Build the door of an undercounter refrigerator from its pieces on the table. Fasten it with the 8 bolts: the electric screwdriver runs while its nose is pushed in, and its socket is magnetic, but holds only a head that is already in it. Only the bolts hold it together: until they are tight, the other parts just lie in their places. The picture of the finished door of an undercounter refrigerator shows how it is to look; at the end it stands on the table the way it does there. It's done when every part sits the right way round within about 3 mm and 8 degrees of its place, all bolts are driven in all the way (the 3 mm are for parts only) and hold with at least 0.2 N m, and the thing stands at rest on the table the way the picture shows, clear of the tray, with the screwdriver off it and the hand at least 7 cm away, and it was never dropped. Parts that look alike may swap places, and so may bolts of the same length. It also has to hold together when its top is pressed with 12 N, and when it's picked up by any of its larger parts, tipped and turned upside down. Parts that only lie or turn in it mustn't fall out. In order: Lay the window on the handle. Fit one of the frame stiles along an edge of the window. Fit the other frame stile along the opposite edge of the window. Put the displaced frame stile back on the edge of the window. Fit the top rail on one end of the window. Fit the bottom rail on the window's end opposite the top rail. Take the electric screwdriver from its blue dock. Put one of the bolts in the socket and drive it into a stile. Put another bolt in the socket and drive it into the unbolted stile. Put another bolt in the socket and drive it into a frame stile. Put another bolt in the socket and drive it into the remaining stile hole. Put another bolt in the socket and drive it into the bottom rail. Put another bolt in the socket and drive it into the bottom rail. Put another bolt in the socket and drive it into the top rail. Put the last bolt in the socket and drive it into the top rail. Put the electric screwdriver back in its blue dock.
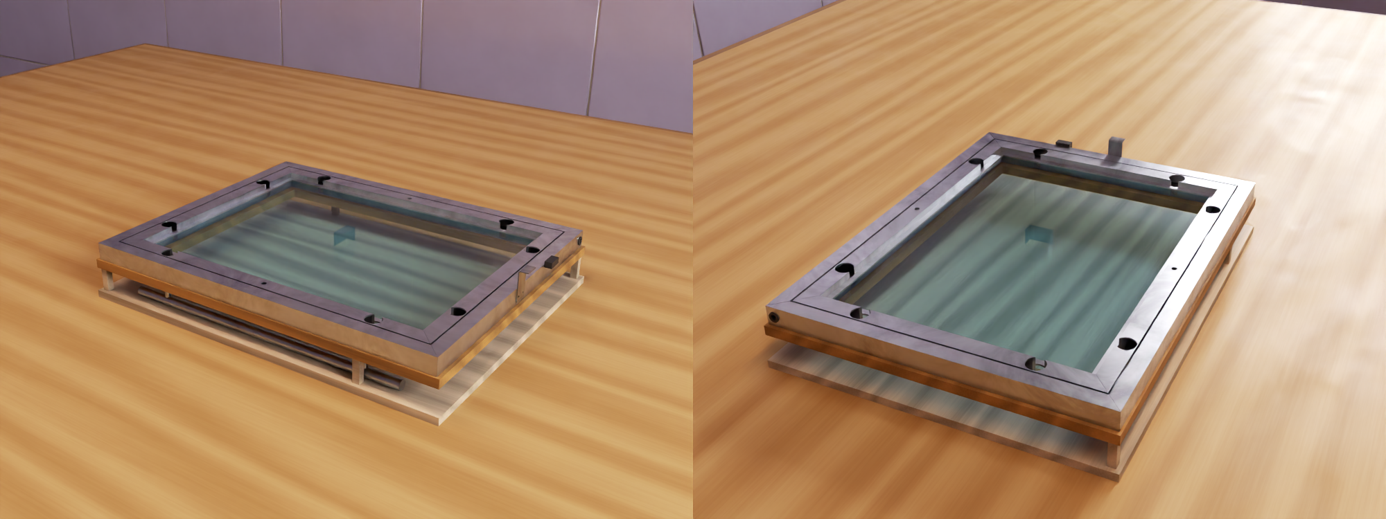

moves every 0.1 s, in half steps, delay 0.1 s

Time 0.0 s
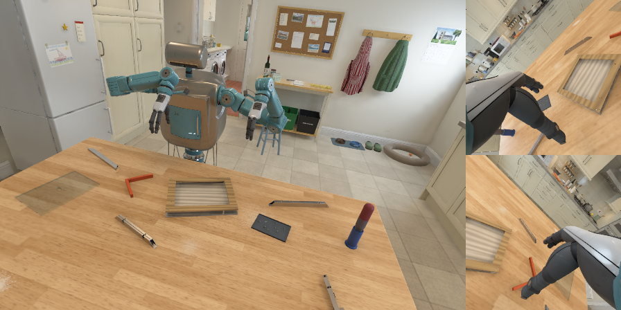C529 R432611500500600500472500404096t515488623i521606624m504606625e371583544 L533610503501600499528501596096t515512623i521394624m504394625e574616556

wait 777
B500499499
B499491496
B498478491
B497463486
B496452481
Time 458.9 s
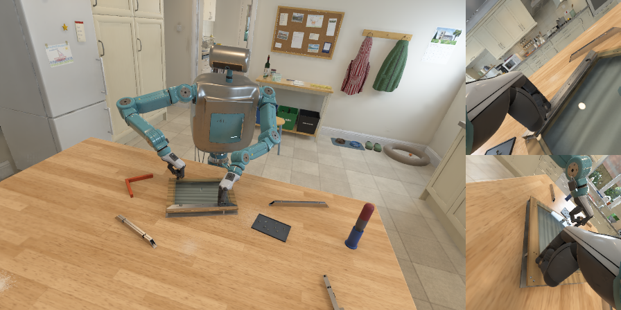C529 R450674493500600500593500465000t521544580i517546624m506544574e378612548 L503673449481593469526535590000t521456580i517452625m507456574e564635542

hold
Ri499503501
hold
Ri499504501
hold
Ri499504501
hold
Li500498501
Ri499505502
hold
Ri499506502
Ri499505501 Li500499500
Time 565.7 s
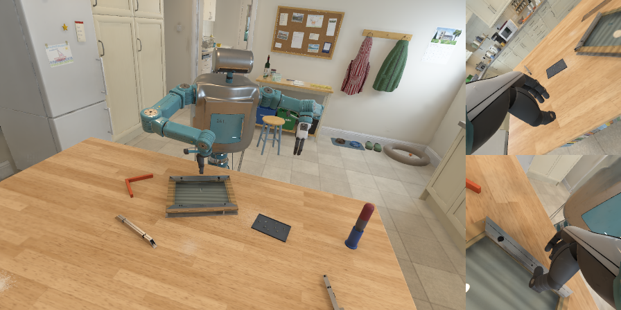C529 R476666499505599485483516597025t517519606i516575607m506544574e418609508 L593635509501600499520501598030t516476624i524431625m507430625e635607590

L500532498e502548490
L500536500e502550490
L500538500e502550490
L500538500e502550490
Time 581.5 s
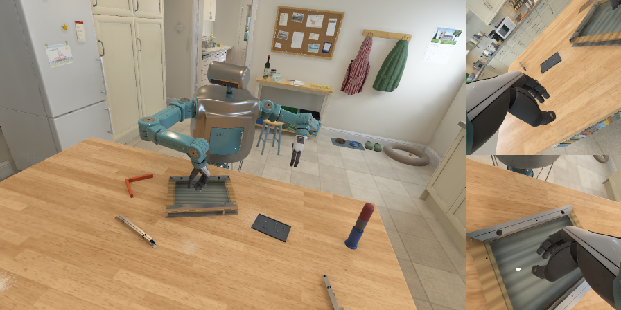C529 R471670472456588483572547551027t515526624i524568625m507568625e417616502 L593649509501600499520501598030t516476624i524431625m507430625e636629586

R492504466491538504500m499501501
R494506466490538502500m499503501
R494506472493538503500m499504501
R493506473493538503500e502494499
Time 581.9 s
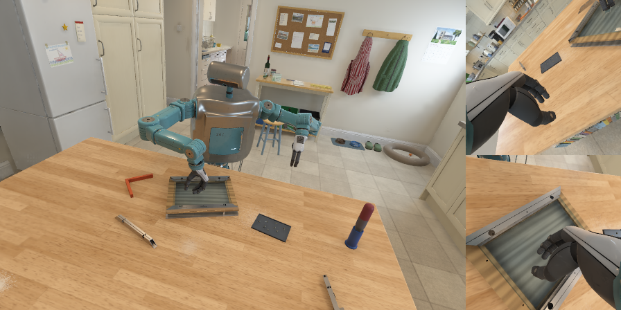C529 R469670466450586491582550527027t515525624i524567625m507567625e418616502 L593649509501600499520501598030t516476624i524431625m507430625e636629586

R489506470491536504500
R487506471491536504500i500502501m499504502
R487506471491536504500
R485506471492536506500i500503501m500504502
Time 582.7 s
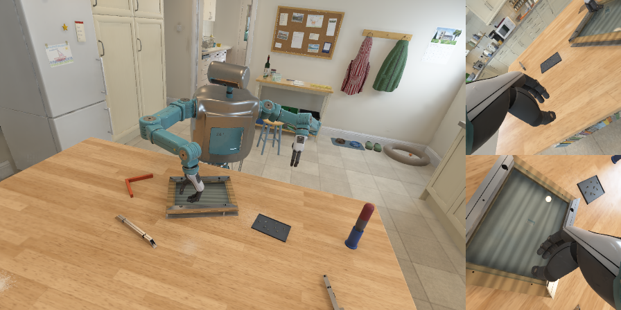C529 R465670455447584509581553476026t515525624i524566625m506567625e419615501 L593649509501600499520501598030t516476624i524431625m507430625e636629586

R480508469492538501500i501506501m500505501
R480508469491536500500e498496501
R477510462489538500500i500506501
R476510460489538500500m499509502
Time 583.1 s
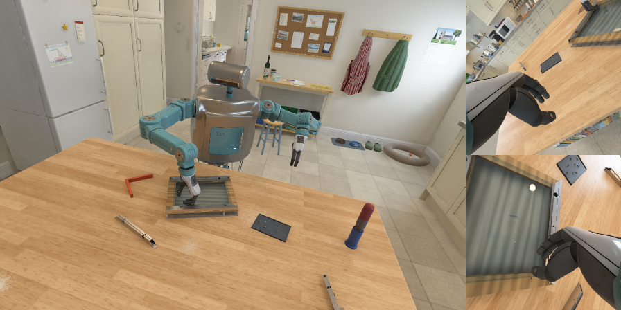C529 R463670449452586517572550452027t515525624i524569625m507566625e418614501 L593649510501600499520501598030t516476624i524431625m507430625e636629586

R474510461487538501500
R473510464489538500500i500504501m499506502
R473508462490538502500i500506502m499503502
R474510465491538500500m500500501
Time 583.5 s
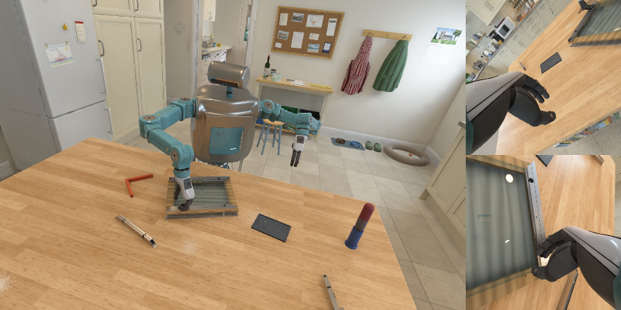C529 R459670442458588523557545431027t515525624i524565625m507569625e419614501 L593649509501600499520501598030t516476624i524431625m507430625e636629586

R474508465489538500500i500507501
R468508462487538501500i500510501m499503501
R468508462487538501500i500513502m499503501
R478504470488536498500i500506501
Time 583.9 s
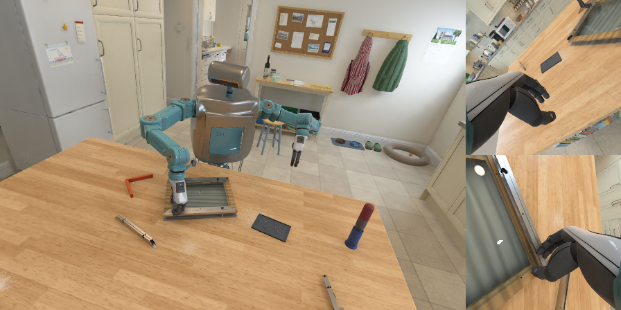C529 R455671435466590527537539416029t515525624i524568625m506570626e419615501 L593649509501600499520501598030t516476624i524431625m507430625e636629586

R479500472488536498500i500502500m500500501e504494498
R476500471488536497500i500499500m500499500
R474498470485534496500i500498500m500499500
R472500471485534496500i500497500
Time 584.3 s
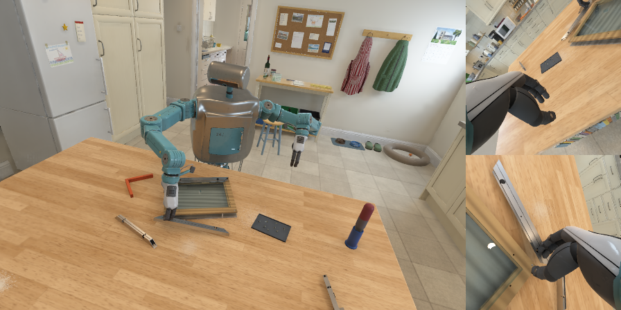C529 R451671429475593527514531406031t515525624i524572626m506569626e420614501 L593649509501600499520501598030t516476624i524431625m507430625e636629586

R470500472484534494500i500496500
R472500471484532494500
R470500472482532495500i499496499m501500500
R471500473482534495500
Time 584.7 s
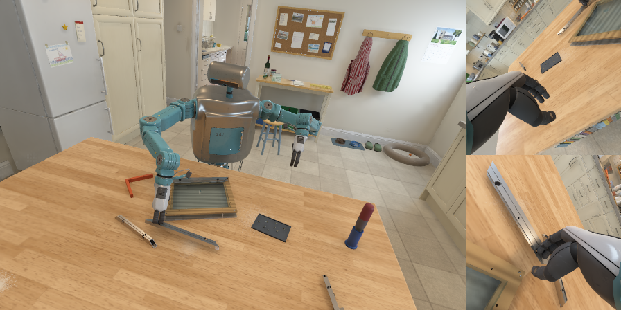C529 R445671423485597521491520402029t515525624i524570626m506568625e419615501 L593649509501600499520501598030t516476624i524431625m507430625e636629586

R468500472484534494500i499497499m501501500
R468498472484534494500
R471500473484532494500
R473500473482532495500m500503500
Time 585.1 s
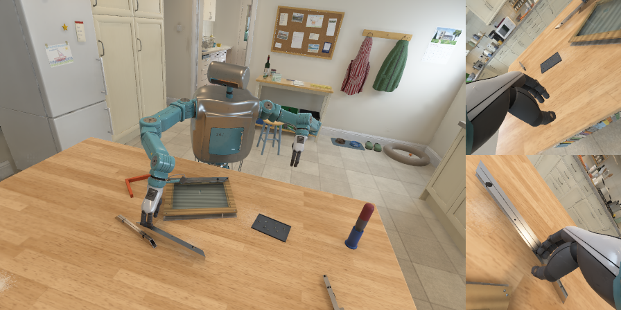C529 R439671416494599512467510406027t515525624i523568625m507567625e419616501 L593649509501600499520501598030t516476624i524431625m507430625e636629586

R473500473485532496500m500503501
R476500475488528497500
R481500482489522496500
R488500488492514497500
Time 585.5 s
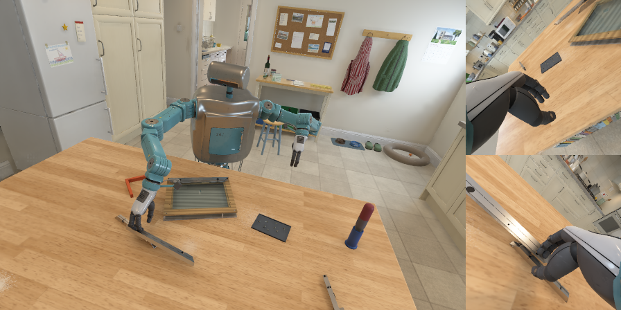C529 R433671411499600503448502415028t515525624i523568625m507569625e422617500 L593649509501600499520501598030t516476624i524431625m507430625e636629586

R493500494495508498500i500499499m499501501
hold
hold
Ri501500500
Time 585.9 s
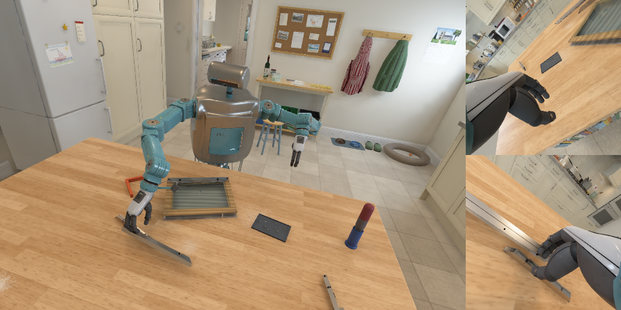C529 R432671410501600500444500417028t515525624i523567625m506569625e422618500 L593649509501600499520501598030t516476624i524431625m507430625e636629586

Rm500501501
hold
hold
hold
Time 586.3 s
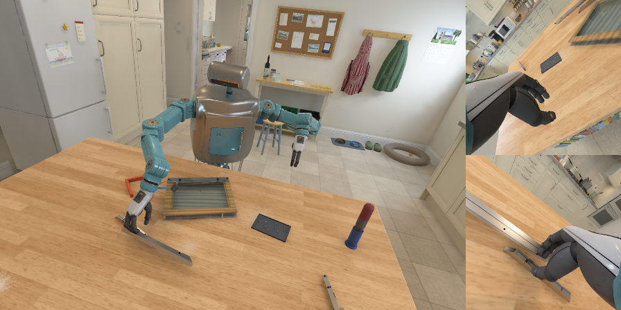C529 R432671410501600500444500417028t515525624i524568625m507569625e422618500 L593649509501600499520501598030t516476624i524431625m507430625e636629586

hold
Ri501501501
hold
hold
hold
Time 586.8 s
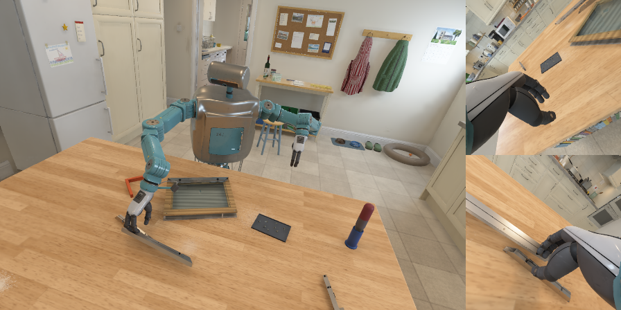C529 R432671410501600500444500417029t515525624i524568626m507569626e422618500 L593649509501600499520501598030t516476624i524431625m507430625e636629586

Rm499500500
hold
Ri500500499m499499500
Rm500499500
hold
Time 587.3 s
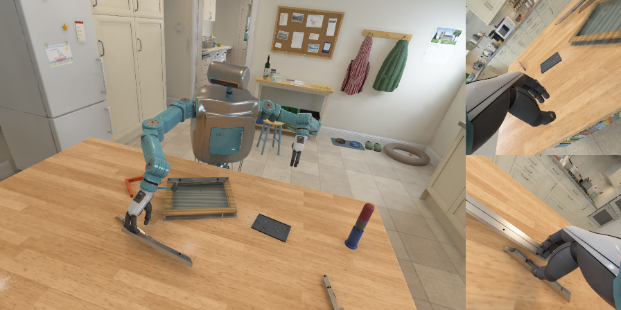C529 R432671410501600500444500417028t515525624i524568625m506568625e422618500 L593649509501600499520501598030t516476624i524431625m507430625e636629586

hold
Ri500501500
hold
hold
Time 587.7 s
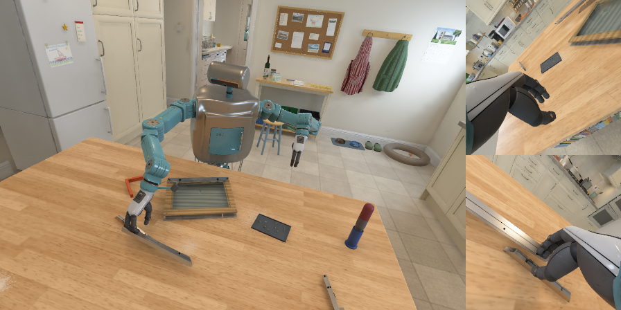C529 R432671410501600500444500417028t515525624i524568625m506568625e422618500 L593649509501600499520501598030t516476624i524431625m507430625e636629586

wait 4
Ri499501501
hold
hold
hold
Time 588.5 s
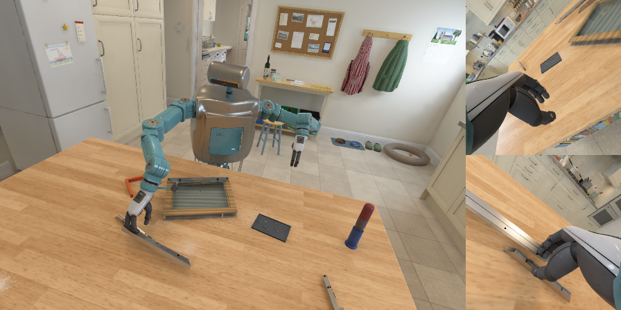C529 R432671410501600500444500417028t515525624i523569626m506568625e422618500 L593649509501600499520501598030t516476624i524431625m507430625e636629586

hold
Rm501500500
hold
Ri500500499
hold
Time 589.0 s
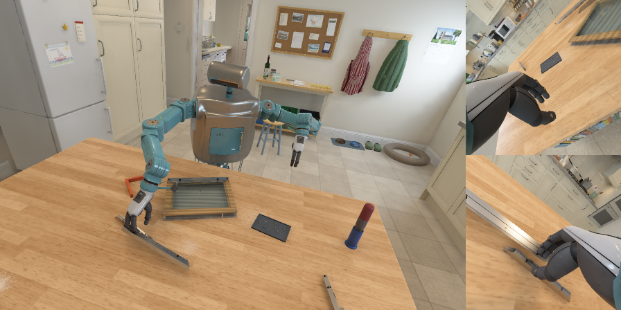C529 R432671410501600500444500417028t515525624i523569626m507569625e422618500 L593649509501600499520501598030t516476624i524431625m507430625e636629586

hold
hold
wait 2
Ri500499500
hold
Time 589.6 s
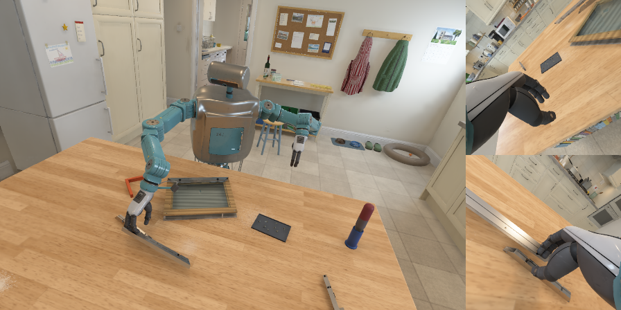C529 R432671410501600500444500417028t515525624i524569625m507568625e422618500 L593649509501600499520501598030t516476624i524431625m507430625e636629586

hold
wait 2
Rm499500500
R500502500
R500508500i501500500
